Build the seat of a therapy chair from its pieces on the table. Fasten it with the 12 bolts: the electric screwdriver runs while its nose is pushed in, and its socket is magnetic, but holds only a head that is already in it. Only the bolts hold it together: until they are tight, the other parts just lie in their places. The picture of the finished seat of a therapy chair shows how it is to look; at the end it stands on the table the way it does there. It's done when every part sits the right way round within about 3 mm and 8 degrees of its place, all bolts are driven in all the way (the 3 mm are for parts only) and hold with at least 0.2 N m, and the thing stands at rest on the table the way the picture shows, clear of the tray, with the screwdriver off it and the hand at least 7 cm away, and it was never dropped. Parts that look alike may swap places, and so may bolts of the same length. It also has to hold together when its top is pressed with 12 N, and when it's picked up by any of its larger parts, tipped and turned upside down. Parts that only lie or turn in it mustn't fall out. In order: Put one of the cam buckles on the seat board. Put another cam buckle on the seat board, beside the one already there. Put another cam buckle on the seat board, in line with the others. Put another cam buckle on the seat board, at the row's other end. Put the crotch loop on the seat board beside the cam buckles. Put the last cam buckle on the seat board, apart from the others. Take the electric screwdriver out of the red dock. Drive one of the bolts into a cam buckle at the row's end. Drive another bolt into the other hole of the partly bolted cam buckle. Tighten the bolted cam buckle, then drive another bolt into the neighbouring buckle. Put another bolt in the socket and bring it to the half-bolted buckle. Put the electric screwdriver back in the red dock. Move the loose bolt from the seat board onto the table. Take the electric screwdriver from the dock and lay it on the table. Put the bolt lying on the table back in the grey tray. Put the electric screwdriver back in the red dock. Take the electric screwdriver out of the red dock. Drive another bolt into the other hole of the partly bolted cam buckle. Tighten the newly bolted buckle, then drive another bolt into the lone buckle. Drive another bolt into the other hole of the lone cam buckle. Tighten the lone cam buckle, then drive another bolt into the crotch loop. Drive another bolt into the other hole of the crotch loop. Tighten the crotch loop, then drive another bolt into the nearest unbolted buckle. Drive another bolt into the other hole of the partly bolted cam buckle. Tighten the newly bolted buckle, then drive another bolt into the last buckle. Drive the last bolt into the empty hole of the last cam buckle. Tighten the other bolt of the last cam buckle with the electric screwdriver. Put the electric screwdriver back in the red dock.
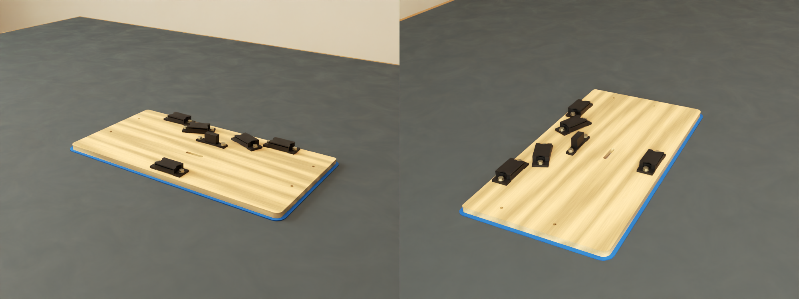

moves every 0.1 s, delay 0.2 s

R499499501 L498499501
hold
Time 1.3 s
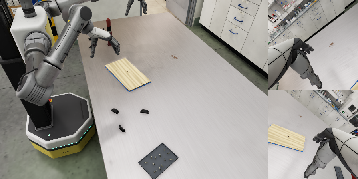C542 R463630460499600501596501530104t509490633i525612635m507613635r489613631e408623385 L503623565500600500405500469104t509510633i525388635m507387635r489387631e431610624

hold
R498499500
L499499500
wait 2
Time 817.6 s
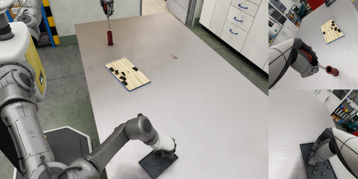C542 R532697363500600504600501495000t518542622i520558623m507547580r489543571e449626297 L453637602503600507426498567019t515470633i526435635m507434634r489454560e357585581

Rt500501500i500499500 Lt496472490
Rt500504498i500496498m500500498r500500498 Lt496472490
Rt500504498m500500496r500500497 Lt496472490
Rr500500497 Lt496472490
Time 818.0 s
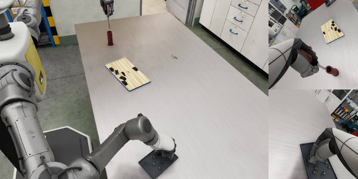C542 R532698363499600504600501495000t519544622i520556623m507547580r489543571e449626297 L453637602503600507426498567019t515470633i526435635m507434634r489454560e357585581

Rt500504499m500500497r500500497 Lt496472490
Rt500504499m500500497r500500497 Lt496472490
Rt500504499m500500497r500500497 Lt496472490
Rm500500497r500500497 Lt496472490
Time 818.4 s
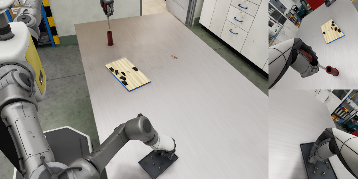C542 R532698363499600504600501495000t519544622i520556623m507548575r489544567e449626297 L453637602503600507426498567019t515470633i526435635m507434634r489454560e357585581

Rm500500497r500501497 Lt496472490
Rm500500497 Lt496472490
Rm499500497 Lt496472490
Rr500501499 Lt496472490
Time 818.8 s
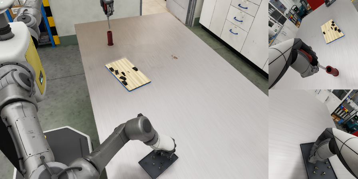C542 R532698363499600504600501495000t519544622i520556623m507548571r489544563e449626297 L453637602503600507426498567019t515470633i526435635m507434634r489454560e357585581

Lt496472490
Lt496472490
Lt496472490
Lt496472490
Lt496472490
Lt496472490
Rt500504499 Lt496472490i496517493
Rt500504499 Lt496472490
Rt500504499 Lt496472490
Lt496472490
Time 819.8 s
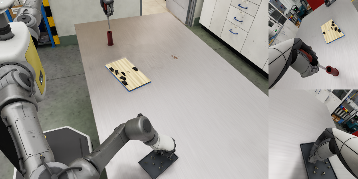C542 R532698363499600504600501495000t519544622i520556623m507548569r489545562e449626297 L453637602503600507426498567020t515470633i526435635m507434634r489454560e357585581

Rt500504498 Lt496472490
Rt500504498 Lt496472490
Rt500504498 Lt496472490
Rt500504499 Lt496472490
Rt500504499 Lt496472490
Rt500504499 Lt496472490
Rt500504498 Lt496472490
Rt500504498 Lt496472490
Rt500504498 Lt496472490
Rt500504498 Lt496472490
Rt500504498 Lt496472490
Rt500504498 Lt496472490
Rt500504499 Lt496472490
Rt500504498 Lt496472490
Rt500504498 Lt496472490
Rt500504498 Lt496472490
Rt500504498 Lt495472490
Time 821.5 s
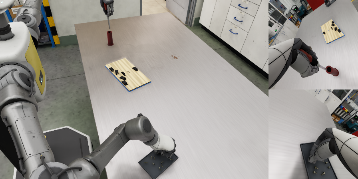C542 R532698363499600504600501495000t519544622i520556622m507548569r489545562e449626297 L453637602503600507426498567020t515470633i526434635m507434634r489454560e357585581

Rt500504498 Lt495472490
Rt500504498 Lt495472490
Rt500504499 Lt495472490
Rt500504499 Lt495472490
Rt500504499 Lt495472490
Rt500504498 Lt495472490
Rt500504498 Lt495472490
Rt500504498 Lt495472490
Rt500504498 Lt495472490
Rt500504498 Lt495472490
Rt500504498 Lt495472490
Rt500504499 Lt495472490
Rt499504499 Lt495472490
Rt499505499 Lt495472490
Rt500504498 Lt495472490
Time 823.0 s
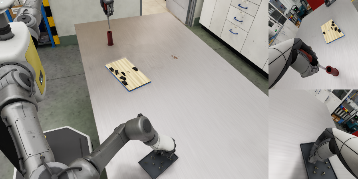C542 R532698363499600504600501495000t519544622i520556623m507548569r489545562e449626297 L453637602503600507426498567020t515470633i526434635m507434634r489454560e357585581

Rt500504498 Lt495472490
Rt499504498 Lt495472490
Rt499504498 Lt495472490
R499499499t499504498 Lt495472490
R500495499t499504498 Lt495472490
R500490501500498500500t499504498 Lt494472490
R499484505500493500500t499505498e502487500 Lt494472490
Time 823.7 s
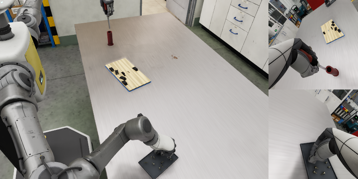C542 R532697363499600504600501495000t519544622i520556623m507548569r489545562e449626296 L453637602503600507426498567020t515470633i526434635m507434634r489454560e357585581

R499481509500487500500t499505498 L500498497t494472490
R500482514500479500500t499505498 L504497491500499500500t494472490
R501484518501473500500t499505498 L510496483500497500500t494472490i497516494
R501486519501471500500t499504498 L519495472500494500500t494472490
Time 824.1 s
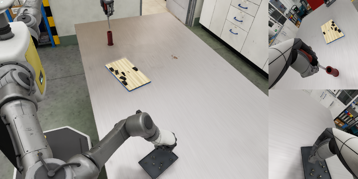C542 R532690367498600503599501515000t519544622i520556623m507548569r489545562e449620296 L454637600503600507425497566020t515470633i526435635m507434634r489454560e357584581

R500487520501470500500t499504498 L526495463500492499500t494472490
R499487521501470500500t499504498 L530495458500491499500t494472490
R498488522501470500500t499505498 L532495457500490500500t494472490
R498489522500470500500t499505498 L533495456500490500500t494472490
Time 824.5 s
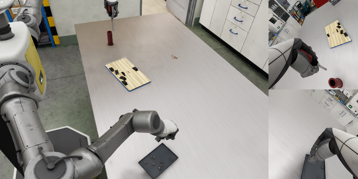C542 R532685376497600503583501556000t519544622i520556623m507548569r489545562e452614298 L465636586502600507418498558020t515470633i526435635m507434634r489454560e360584581

R498491522500470500500t499505498 L533496456500491499500t494472490e526495498
R498492523501470501500t499504498 L530496455499491500500t494472490
R497492522501470501500t499504498 L527495454498491501500t494472490
R496494522500469500500t499504498 L525498454498491501500t494472490
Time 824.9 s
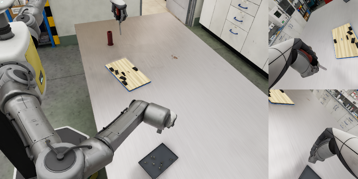C542 R532681386496600501550501587000t519544622i520556623m507548569r489545562e459613304 L479635567500600506411497545020t515470633i526435635m507434634r489454560e371582581

R496495523500469500500t499504498 L523499454497492502500t494472490e533496493
R495497523500470501500t499504498 L522500454495492504500t494472490
R495499521500470501500t499504498 L521501453494491505500t494472490
R494501521500470501500t499504498 L519503452493491505500t494472490e536497488
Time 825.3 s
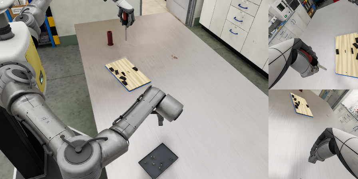C542 R531679395496600500506500600000t519544622i520556623m507548569r489545562e469618313 L490635546494600501406494534020t515470633i526435635m507434634r489454560e384581578

R494502522500470499500t499504498e523511532 L517503451492491505500t494472490
R493504520501471496500t499504498 L516504452492491504500t494472490
R492505519503472494500t499504498 L516505452492491504500t494472490
R492506518506474491500t499504498 L516505453492491504500t494472490
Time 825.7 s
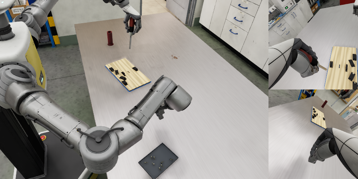C542 R529681404499600500461500592000t519544622i520556623m507548569r489545562e477623324 L498637524487598488403489521020t515470633i526435635m507434634r489454560e399579572

R491507517509475488500t499504498 L518504453492491504500t494472490e534501481
R491507514512476487500t499504498 L519506453492491504500t494472490
R492507512514478487500t499504498 L521507453492491503500t493472490
R492508513516480487500t499504498e495515498 L522509454492491503500t493472490
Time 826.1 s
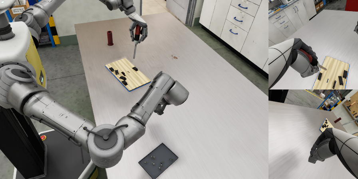C542 R526684412513598515429499571000t519544622i520556623m507548569r489545562e479629328 L506640503482595474402484510019t515470633i526435635m507434634r489454560e414580565

R491510513518483487500t499504498 L523510455491493503500t493472490
R490512513520487486500t499504498 L523511456491495503500t493472490e534513473
R490514513522492486500t499504498 L523511455491498502500t493472490
R491514512521497488500t499504498 L523511456491499502500t493472490
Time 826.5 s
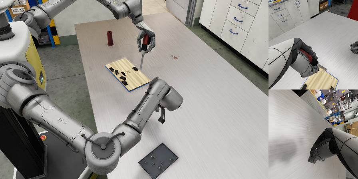C542 R523688420525586545413499550000t519544622i520556623m507548569r489545562e475637324 L517644482480590460402479502019t515470633i526435635m507434634r489454560e429584554

R492514509517500491500t499504498i500497499 L523512457492499502500t493472490e531519469
R495513505510500495500t499504498 L522515459492500502500t493472490
R497510503504500498500t499504498 L518517462493500502500t493472490m500510496
R499507502t499504498 L510521468495500501500t493472490
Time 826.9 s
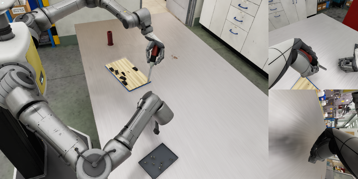C542 R521694424534568565412499547000t519544622i520555623m507548569r489545562e467648320 L527650462476583450403475504019t515470633i526435635m507434634r489454560e442592541

R499504501t499505498 L502523474497500499500t493472490e513516483
Rt499505498 L496522480498499499500t493472490
R498499500t499505498 L494519486t493472490
Rt499504498 L495513493t493472490
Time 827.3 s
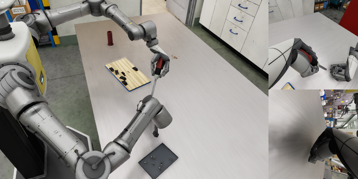C542 R521696425534568565412499547000t519544622i520555623m507548569r489545562e467649321 L530660449475580445404473505020t515470633i526435635m507434634r489454560e448598533

Rt499504498 L496506496t493472490
Rt499504498 Lt493472490
Rt499504498 Lt493472490
Rt499504498 Lt493472490
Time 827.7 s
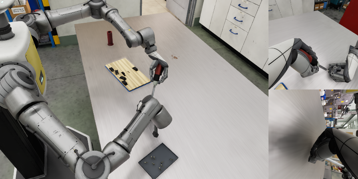C542 R521696425534568565412499547000t519544622i520555623m507548569r489545562e467649320 L528664447475580445404474505020t515470633i526435635m507434634r489454560e448601533

Rt499504498 L499499501t493472490
Rt499504498 Lt493472490
Rt499504498 Lt493472490
Rt499504498 Lt493472490
Rt499504498 Lt493472490
Rt499504498 Lt493472490
Rt499504498 Lt493472490
Rt499504498 Lt493472490
Rt499504498 Lt493472490
Rt499504498 Lt493472490
Rt499504498 Lt493472490
Rt499504498 Lt493472490
Rt499504498 Lt493472490
Rt499504498 Lt493472490
Rt499504498 Lt492472490
Rt499504498 Lt492472490
Rt499504498 Lt492472490
Rt499504498 Lt492472490
Rt499504498 Lt492472490
Rt499504498 Lt492472490
Rt499504498 Lt492472490
Rt499504498 L498500499t492472490
Rt499504498 L496506495t492472490
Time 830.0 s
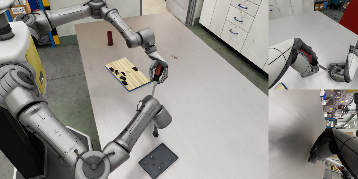C542 R521696425534568565412499547000t519544622i520555623m507548569r489545562e467649321 L529664447475580445404474505020t515470633i526435635m507434634r489454560e448601533

Rt499504498 L496510493t492472490
Rt499504498 L496510493t492472490
Rt499504498 L497508494t492472490e503504493
Rt499504498e502500502 L497506495t492472490
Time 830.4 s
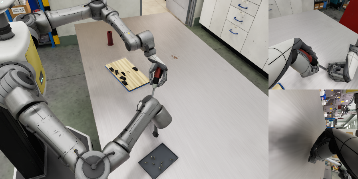C542 R521696425534568565412499547000t519544622i520555623m507548569r489545562e467649321 L528668444475580445404474505020t515470633i526435635m507434634r489454560e449603531

R499498500t499504498 L497503497t492472490
Rt499504498 L497501498t492472490
Rt499504498 L497504498t492472490
Rt499504498 L498503498t492472490
